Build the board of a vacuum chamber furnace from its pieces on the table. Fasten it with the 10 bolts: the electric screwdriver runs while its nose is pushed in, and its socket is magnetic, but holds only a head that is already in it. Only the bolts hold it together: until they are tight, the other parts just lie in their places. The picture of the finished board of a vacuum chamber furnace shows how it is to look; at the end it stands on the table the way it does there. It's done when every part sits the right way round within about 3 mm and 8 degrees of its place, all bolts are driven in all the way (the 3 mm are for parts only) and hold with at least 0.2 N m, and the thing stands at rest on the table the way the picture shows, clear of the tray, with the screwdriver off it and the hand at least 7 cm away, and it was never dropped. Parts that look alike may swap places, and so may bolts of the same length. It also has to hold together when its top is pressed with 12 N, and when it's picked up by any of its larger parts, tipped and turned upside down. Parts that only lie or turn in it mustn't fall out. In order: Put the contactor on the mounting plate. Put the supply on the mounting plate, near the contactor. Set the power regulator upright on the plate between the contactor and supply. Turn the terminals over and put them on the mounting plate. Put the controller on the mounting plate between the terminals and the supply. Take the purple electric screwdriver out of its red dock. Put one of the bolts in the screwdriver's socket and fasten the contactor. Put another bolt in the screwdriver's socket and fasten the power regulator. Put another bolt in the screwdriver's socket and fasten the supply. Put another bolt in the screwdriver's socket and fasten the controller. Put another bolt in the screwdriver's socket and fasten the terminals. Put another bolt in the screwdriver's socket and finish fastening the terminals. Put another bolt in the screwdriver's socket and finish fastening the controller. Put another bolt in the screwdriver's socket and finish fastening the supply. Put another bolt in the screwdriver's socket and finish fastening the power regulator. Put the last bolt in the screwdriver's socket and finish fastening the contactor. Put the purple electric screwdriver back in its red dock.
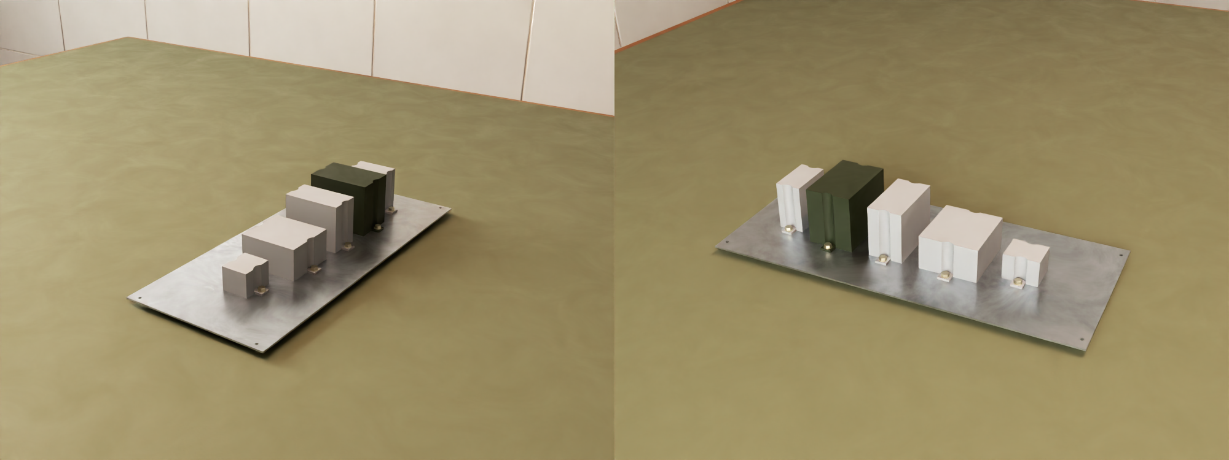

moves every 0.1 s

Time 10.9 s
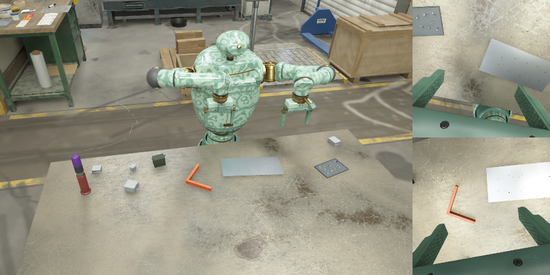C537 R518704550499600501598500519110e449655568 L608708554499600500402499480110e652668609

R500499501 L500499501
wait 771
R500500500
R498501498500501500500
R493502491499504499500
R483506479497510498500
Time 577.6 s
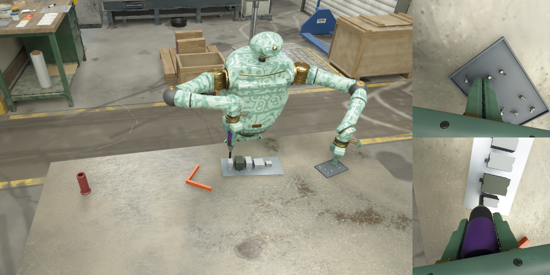C537 R534737559501600500547500412037e464682575 L674774560500600499461499408001e705695621

hold
hold
R499503500
hold
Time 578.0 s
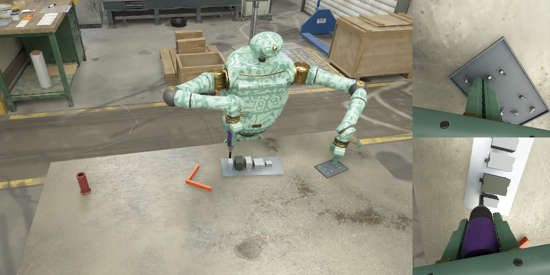C537 R534737559501600500547500412037e464682575 L674774560500600499461499408001e705695621

hold
hold
R499503500
hold
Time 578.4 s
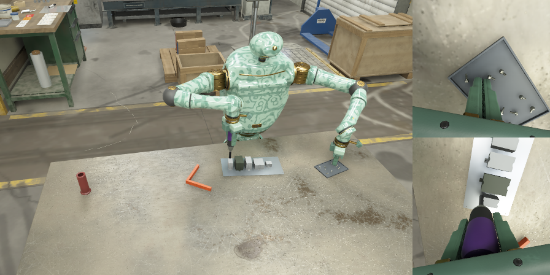C537 R534737559501600500547500412037e464682575 L674774560500600499461499408001e705695621

hold
R500503500
hold
R500502500
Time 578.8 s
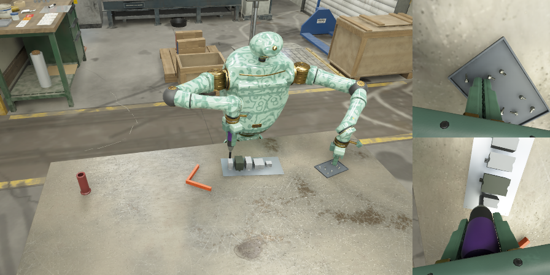C537 R534737559501600500547500412037e464682575 L674774560500600499461499408001e705695621

hold
hold
hold
hold
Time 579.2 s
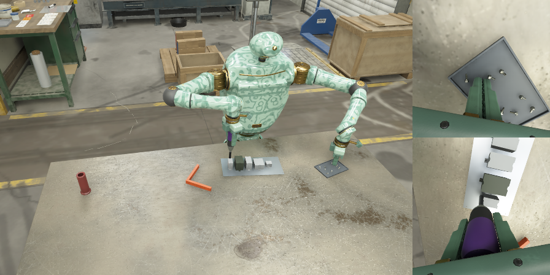C537 R534737559501600500548500412037e464682575 L674774560500600499461499408001e705695621

hold
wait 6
R499497500500499500500
R499488500500497500500
R499487501500497500500
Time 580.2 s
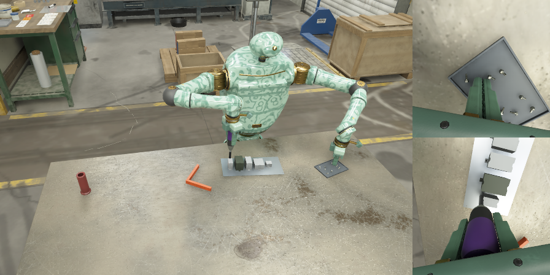C537 R534735559501600501549500413037e464681575 L674774560500600499461499408001e705695621

R500490501
hold
hold
hold
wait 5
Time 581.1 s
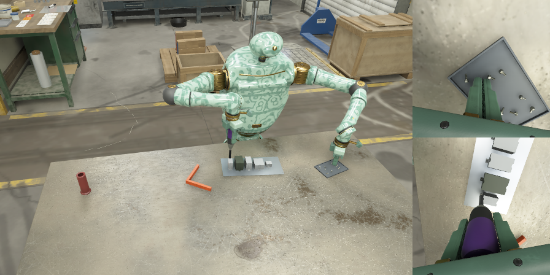C537 R534733559501600501550500414037e464680575 L674774560500600499461499408001e705695621

hold
hold
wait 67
R500497501 L500499501
R500494502 L500495501
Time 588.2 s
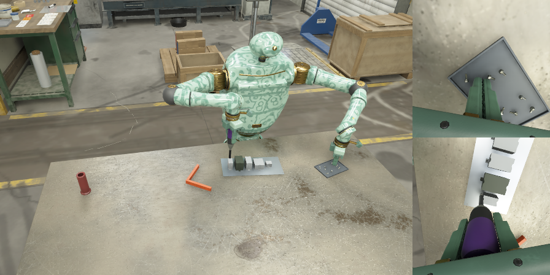C537 R534733559501600501550500413037e464680575 L674774560500600499461499408001e705694621

R500487503 L498490500500499501500
R501476503 L490485497499498504500
R503468501500501500500 L479483494499497507500
R507468496500503500500 L465486490498495512500
